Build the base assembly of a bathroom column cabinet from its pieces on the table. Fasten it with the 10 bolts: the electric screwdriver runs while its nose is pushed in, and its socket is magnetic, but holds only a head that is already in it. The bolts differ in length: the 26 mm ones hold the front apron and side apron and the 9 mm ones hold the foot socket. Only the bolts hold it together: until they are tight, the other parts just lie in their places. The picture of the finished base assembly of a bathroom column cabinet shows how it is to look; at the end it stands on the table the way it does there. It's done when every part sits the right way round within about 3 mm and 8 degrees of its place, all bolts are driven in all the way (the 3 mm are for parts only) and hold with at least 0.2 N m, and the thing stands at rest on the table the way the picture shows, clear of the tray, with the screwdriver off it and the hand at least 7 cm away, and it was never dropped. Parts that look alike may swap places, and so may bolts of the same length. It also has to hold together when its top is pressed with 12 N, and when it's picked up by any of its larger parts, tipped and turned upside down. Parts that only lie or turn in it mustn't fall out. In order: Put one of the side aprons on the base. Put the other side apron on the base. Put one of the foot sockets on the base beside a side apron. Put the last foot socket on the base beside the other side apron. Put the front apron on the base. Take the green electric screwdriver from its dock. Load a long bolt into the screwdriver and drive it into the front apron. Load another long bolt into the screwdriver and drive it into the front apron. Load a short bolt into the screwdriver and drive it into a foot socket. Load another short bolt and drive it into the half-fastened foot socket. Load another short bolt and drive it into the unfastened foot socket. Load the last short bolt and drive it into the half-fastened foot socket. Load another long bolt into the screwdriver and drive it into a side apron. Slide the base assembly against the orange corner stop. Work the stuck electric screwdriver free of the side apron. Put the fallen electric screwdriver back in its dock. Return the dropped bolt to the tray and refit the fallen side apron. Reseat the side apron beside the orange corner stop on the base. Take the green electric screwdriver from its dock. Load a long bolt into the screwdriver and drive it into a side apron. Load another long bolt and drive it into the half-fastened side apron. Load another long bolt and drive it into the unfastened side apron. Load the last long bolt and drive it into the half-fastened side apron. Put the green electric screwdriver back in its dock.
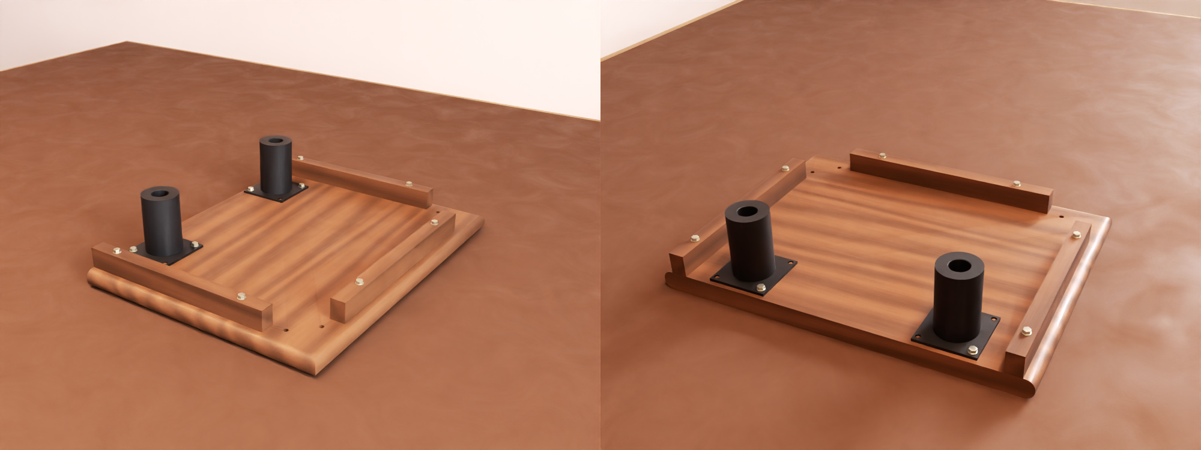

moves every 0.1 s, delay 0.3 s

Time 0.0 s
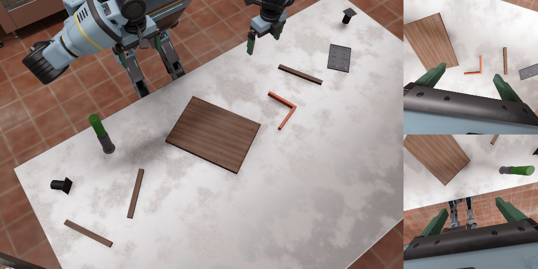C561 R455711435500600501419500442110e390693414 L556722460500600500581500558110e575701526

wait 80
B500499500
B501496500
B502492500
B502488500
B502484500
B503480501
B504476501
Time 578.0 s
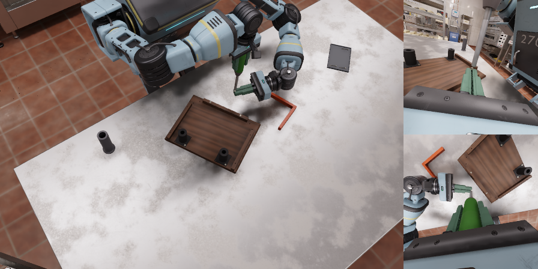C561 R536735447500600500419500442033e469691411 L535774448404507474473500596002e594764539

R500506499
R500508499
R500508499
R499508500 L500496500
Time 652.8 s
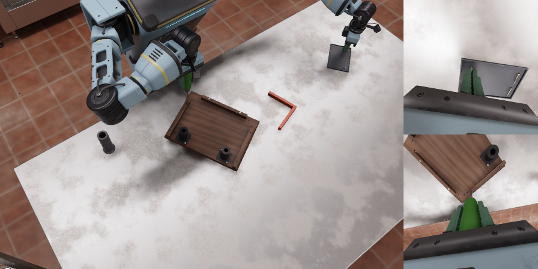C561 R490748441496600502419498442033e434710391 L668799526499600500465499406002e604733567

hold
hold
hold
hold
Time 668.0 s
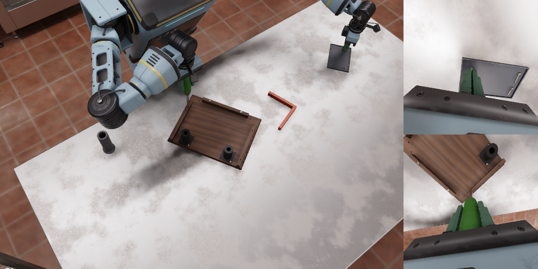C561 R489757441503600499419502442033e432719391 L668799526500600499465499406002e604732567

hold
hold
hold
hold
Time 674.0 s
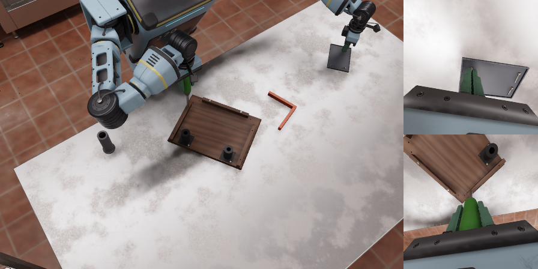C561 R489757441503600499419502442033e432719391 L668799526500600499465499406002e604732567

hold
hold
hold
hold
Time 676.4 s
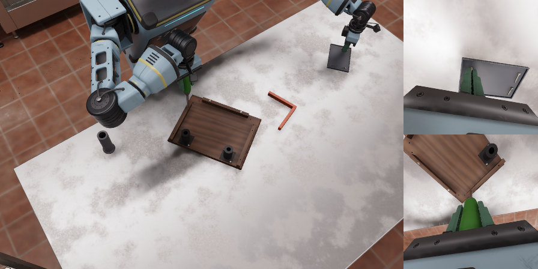C561 R489757441503600499419502442033e432717391 L668799526499600499465499406002e604732567

hold
hold
hold
hold
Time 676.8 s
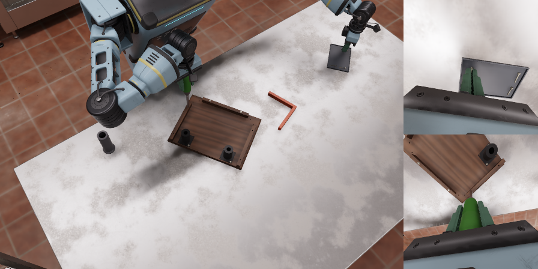C561 R489757441503600499419502442033e432717391 L668799526500600499465499406002e604732567

hold
hold
hold
hold
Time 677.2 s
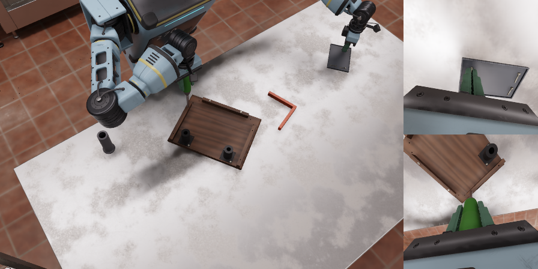C561 R489757441503600499419502442033e432717391 L668799526500600499465499406002e604732567

hold
hold
R498503500
hold
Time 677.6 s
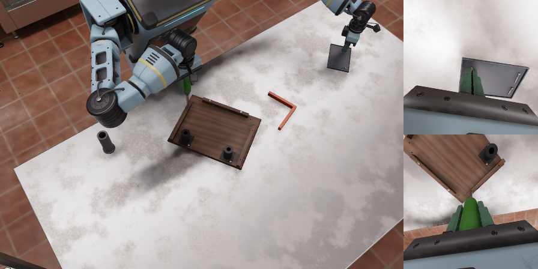C561 R489757441503600499419502442033e432717391 L668799526500600499465499406002e604732567

hold
hold
hold
hold
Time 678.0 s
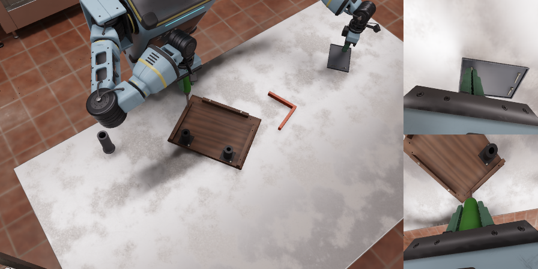C561 R489757441504600499419502442033e432717391 L668799526499600499465499406002e604732567

hold
hold
hold
hold
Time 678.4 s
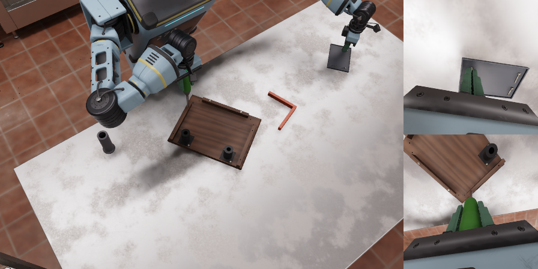C561 R489757441504600498419502442033e432717391 L668799526499600499465499406002e604732567

hold
R498502500
hold
hold
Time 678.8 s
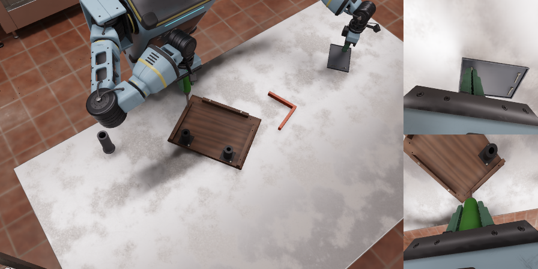C561 R489757441504600498419502442033e432717391 L668799526499600499465499406002e604732567

hold
hold
hold
hold
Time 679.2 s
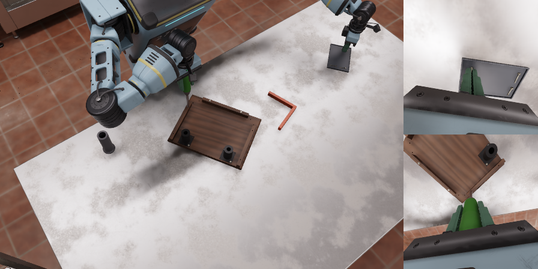C561 R489757441504600498419502442033e432717391 L668799526499600499465499406002e604732567

hold
hold
hold
hold
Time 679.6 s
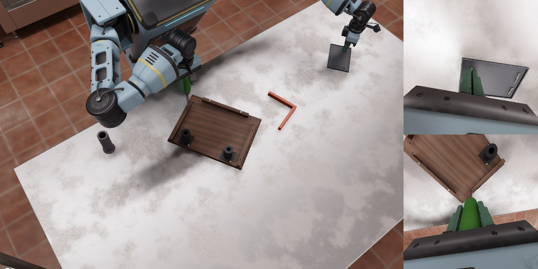C561 R489757441504600498419502442033e432717391 L668799526499600499465499406002e604732567

R498503500
hold
hold
R498503501
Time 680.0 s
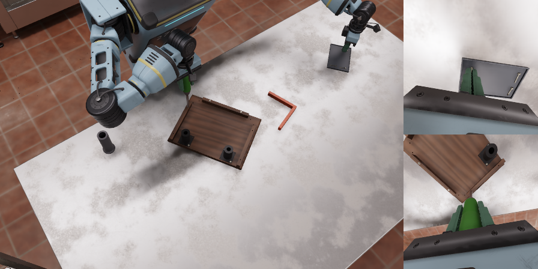C561 R489757441504600498419502442033e431717391 L668799526499600499465499406002e604732567

hold
hold
hold
R498503500
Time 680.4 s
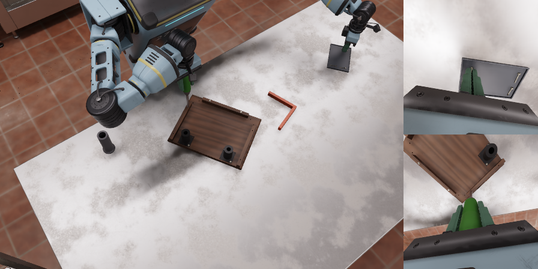C561 R489757442504600498418502442033e432717391 L668799526499600499465499406002e604732567

hold
hold
hold
hold
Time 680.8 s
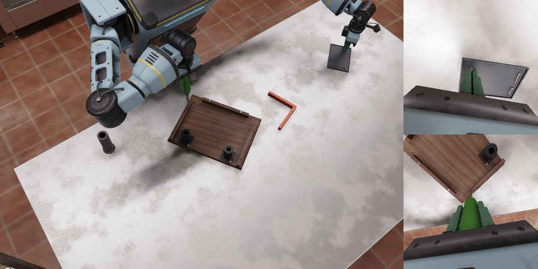C561 R489757441504600498419502442033e431717391 L668799526499600499465499406002e604732567

hold
hold
hold
hold
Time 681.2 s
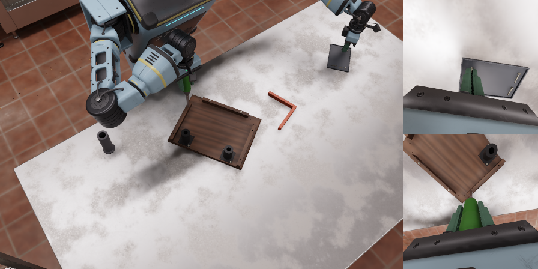C561 R489757441504600498419502442033e431717391 L668799526499600499465499406002e604732567

hold
hold
hold
hold
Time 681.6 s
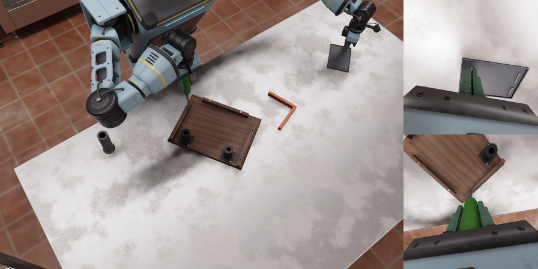C561 R489757441504600498419502442033e431717391 L668799526499600499465499406002e604732567

hold
hold
hold
hold
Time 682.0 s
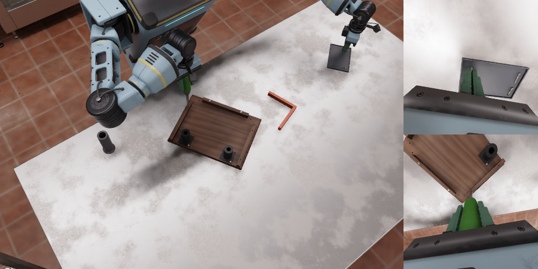C561 R489757441504600498419502442033e431717391 L668799526499600499465499406002e604732567

hold
hold
hold
hold
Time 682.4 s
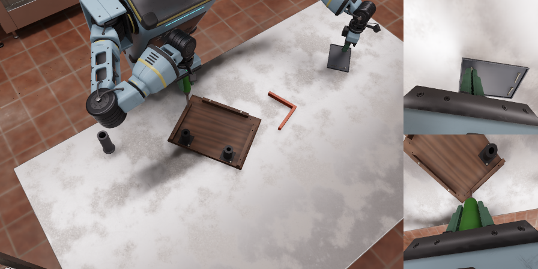C561 R489757441504600498419502442033e431717391 L668799526499600499465499406002e604732567

hold
hold
hold
hold
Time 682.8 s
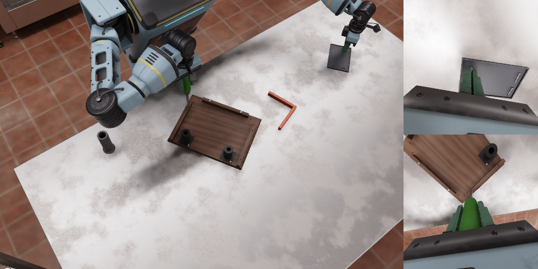C561 R489757441504600498419502442033e431717391 L668799526499600499465499406002e604732567

hold
hold
hold
hold
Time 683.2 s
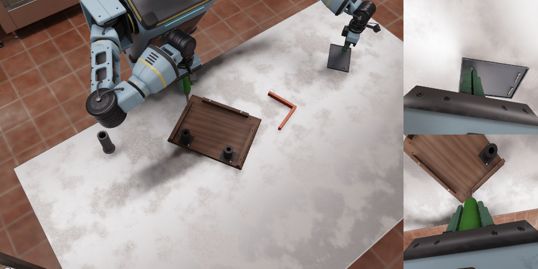C561 R489757441504600498419502442033e431717391 L668799526499600499465499406002e604732567

hold
hold
hold
hold
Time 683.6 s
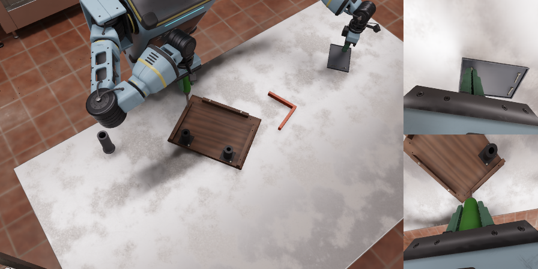C561 R489757441504600498419502442033e431717391 L668799526499600499465499406002e604732567

hold
hold
hold
hold
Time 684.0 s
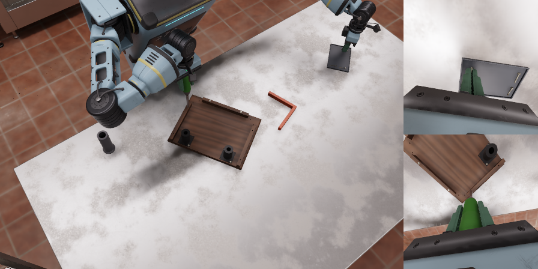C561 R489757441504600498419502442033e431717391 L668799526499600499465499406002e604732567

hold
hold
hold
hold
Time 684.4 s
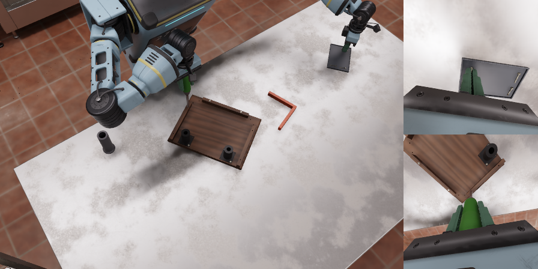C561 R489757441504600498419502442033e431717391 L668799526499600499465499406002e604732567

hold
hold
hold
hold
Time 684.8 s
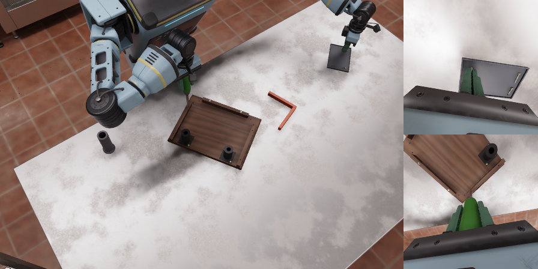C561 R489757441504600498419502442033e431717391 L668799526499600499465499406002e604732567

hold
hold
hold
hold
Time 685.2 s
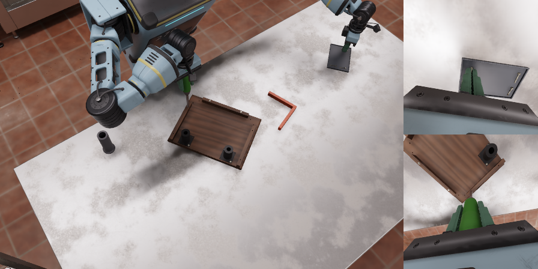C561 R489757441504600498419502442033e431717391 L668799526499600499465499406002e604732567

hold
hold
hold
hold
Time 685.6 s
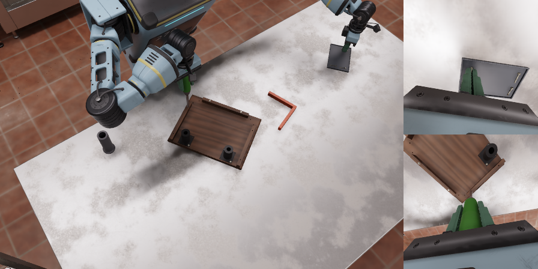C561 R489757441504600498419502442033e431717391 L668799526499600499465499406002e604732567

hold
hold
hold
hold
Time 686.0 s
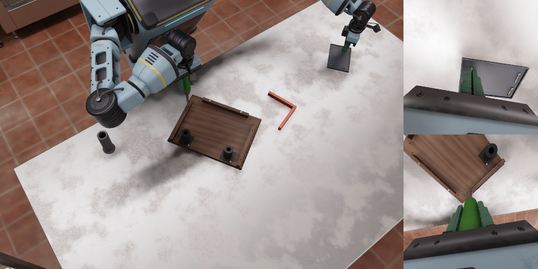C561 R489757441504600498419502442033e431717391 L668799526499600499465499406002e604732567

hold
hold
hold
hold
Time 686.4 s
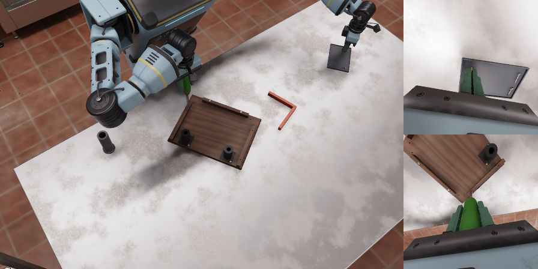C561 R489757441504600498419502442033e432717391 L668799526499600499465499406002e604732567

hold
hold
hold
hold
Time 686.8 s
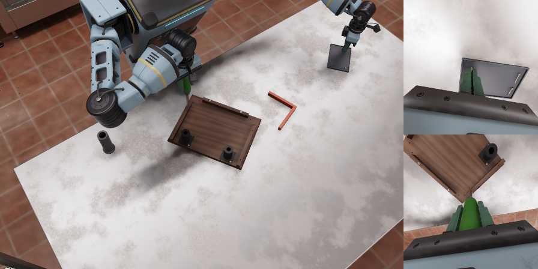C561 R489757441504600498418502442033e432717391 L668799526499600499465499406002e604732567

hold
hold
hold
hold
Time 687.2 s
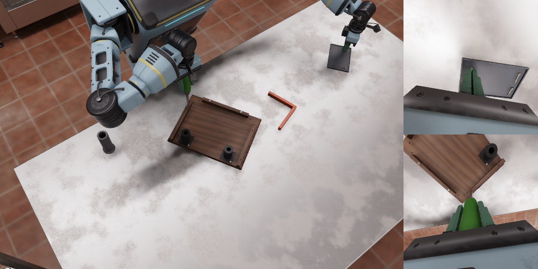C561 R489757441504600498419502442033e432717391 L668799526499600499465499406002e604732567

hold
hold
hold
hold
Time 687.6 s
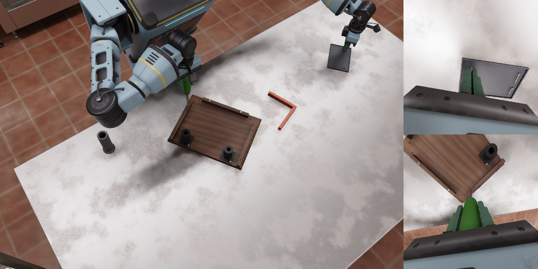C561 R489757441504600498418502442033e432717391 L668799526499600499465499406002e604732567

hold
hold
hold
hold
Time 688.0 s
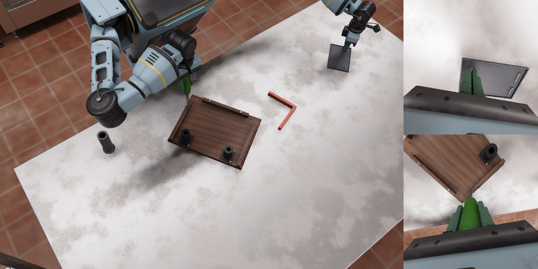C561 R489757441504600498419502442033e432717391 L668799526499600499465499406002e604732567

hold
hold
hold
hold
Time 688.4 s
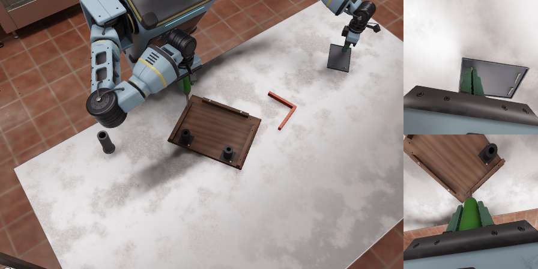C561 R489757441504600498418502442033e432717391 L668799526499600499465499406002e604732567

hold
hold
hold
hold
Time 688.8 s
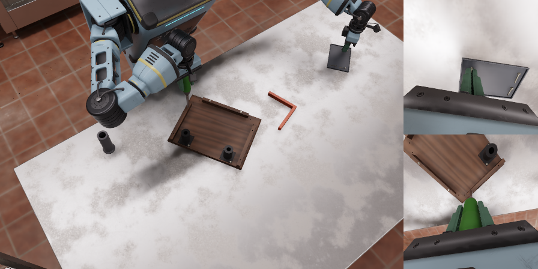C561 R489757441504600498419502442033e432717391 L668799526499600499465499406002e604732567

hold
hold
hold
hold
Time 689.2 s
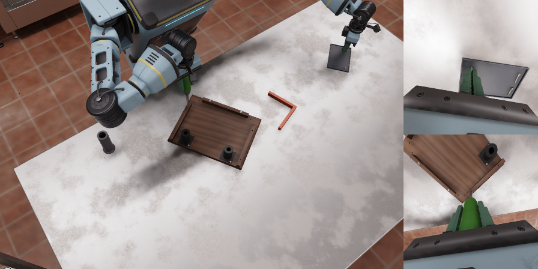C561 R489757441504600498418502442033e432717391 L668799526499600499465499406002e604732567

hold
hold
hold
hold
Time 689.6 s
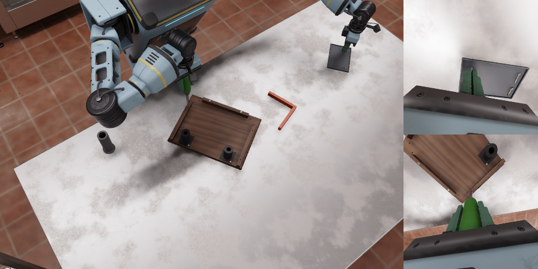C561 R489757441504600498419502442033e432717391 L668799526499600499465499406002e604732567

hold
hold
hold
hold
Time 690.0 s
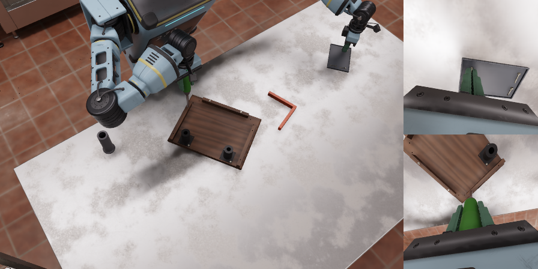C561 R489757441504600498419502442033e432717391 L668799526499600499465499406002e604732567

hold
hold
hold
hold
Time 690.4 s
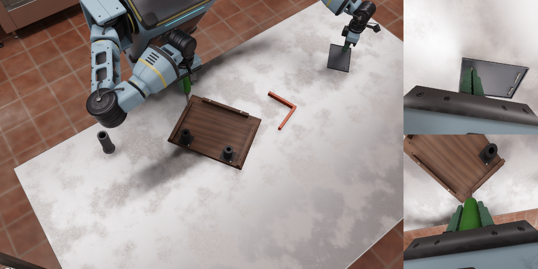C561 R489757441504600498419502442033e432717391 L668799526499600499465499406002e604732567

hold
hold
hold
hold
